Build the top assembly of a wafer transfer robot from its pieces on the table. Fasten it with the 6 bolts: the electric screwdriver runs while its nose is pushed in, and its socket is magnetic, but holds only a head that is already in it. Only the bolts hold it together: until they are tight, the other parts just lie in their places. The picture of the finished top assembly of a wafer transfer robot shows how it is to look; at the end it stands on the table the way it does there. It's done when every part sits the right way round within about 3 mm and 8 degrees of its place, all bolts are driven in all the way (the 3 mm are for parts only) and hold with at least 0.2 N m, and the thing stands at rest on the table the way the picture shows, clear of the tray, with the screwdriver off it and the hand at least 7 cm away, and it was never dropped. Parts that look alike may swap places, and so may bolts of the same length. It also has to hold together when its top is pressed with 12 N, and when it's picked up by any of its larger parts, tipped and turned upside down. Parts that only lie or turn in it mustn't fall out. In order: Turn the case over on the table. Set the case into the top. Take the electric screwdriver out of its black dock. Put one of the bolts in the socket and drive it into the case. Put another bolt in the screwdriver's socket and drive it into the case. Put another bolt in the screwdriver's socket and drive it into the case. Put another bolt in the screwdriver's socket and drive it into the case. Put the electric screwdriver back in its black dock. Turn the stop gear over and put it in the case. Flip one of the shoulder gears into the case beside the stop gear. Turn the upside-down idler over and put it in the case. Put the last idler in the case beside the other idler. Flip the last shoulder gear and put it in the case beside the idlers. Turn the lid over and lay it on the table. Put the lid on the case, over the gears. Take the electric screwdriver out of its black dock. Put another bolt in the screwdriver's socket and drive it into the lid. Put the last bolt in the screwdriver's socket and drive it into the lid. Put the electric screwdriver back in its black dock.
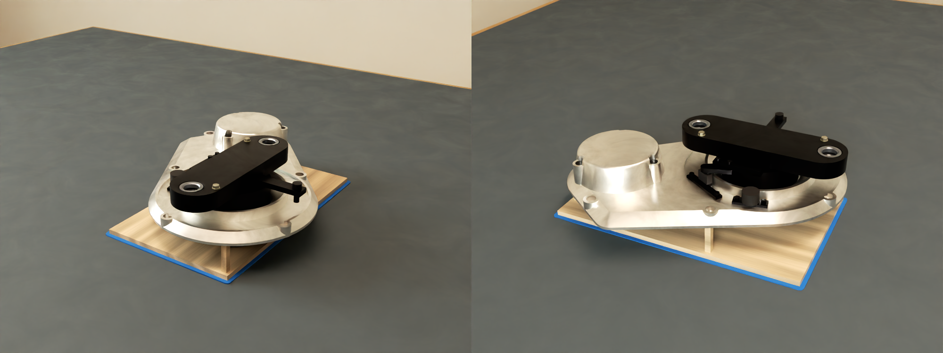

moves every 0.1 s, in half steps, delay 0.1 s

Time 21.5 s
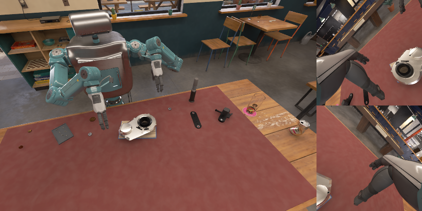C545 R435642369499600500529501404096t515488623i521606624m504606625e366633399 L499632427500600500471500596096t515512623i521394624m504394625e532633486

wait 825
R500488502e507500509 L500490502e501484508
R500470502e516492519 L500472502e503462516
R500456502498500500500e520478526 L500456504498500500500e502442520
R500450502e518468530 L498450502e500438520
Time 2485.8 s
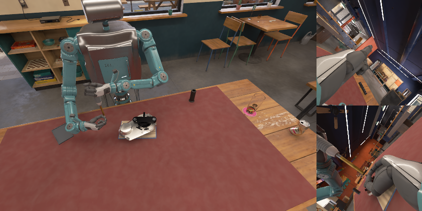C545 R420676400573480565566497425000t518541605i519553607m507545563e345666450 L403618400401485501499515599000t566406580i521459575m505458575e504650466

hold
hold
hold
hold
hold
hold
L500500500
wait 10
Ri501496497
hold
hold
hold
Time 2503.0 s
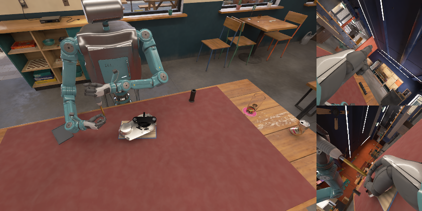C545 R420673400573481565566496425000t518541606i520553607m507545563e344666450 L403619399401485501499514599000t566406580i521460575m505458575e504650466

Li501500494
hold
hold
Lm500499494
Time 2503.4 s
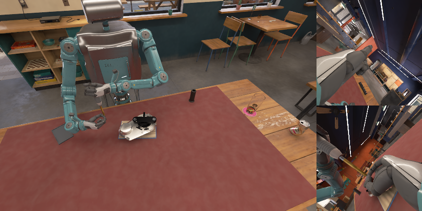C545 R420673400573481566566496425000t518541606i520553607m507545563e344666450 L403619399401485501499515599000t566406580i522460574m505458575e504650466

hold
hold
R500502502
R500504502t501505497
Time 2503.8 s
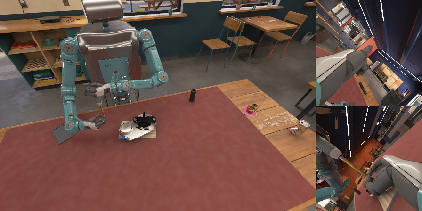C545 R420673400573481566566496425000t518541606i520553607m507545563e344666450 L403619399401485501499515599000t566406580i522460574m505459574e504650466

R500506500
R500508500
Lm500499494
R500502500
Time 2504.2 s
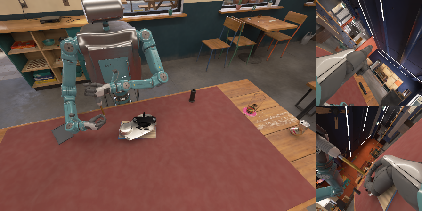C545 R420674400573481566566496425000t518541606i520553607m507545563e344666450 L403619399401485501499515599000t566406580i522460574m505459574e504650466

Li500499494
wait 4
Ri500497499
hold
hold
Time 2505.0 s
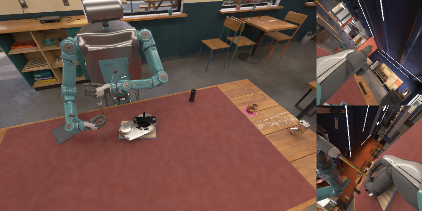C545 R420675400573481566566496425000t518541606i520553607m507545563e344666450 L403619399401485501499515599000t566406580i522460574m505459574e504650466

hold
hold
hold
hold
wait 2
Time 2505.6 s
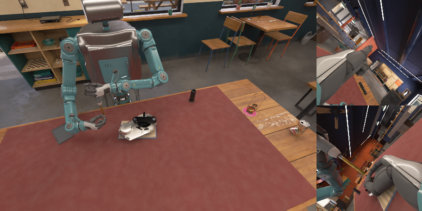C545 R420675400573481566566496425000t518541606i519553607m507545563e344666450 L403619399401485501499515599000t566406580i522460574m505459574e504650466

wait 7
Rt501505496
hold
hold
Ri500498499
hold
hold
hold
